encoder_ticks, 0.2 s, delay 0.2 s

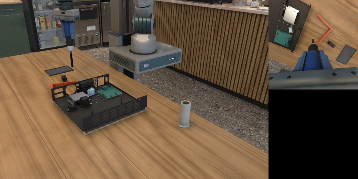R joints 47 19 -54 109 18 61 -49, 48 -440 1037, 0 -1 -100, -86 -52 0, 32. Torso joints 501. Base. Camera 1146 -868 1304, -72 54 -43, 59 81 0
2580,2270,1433,3288,2255,2737,1485,32,501,0,0,2048

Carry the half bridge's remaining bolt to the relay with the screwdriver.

2641,2311,1368,3283,2309,2747,1650,0,501,0,0,2048
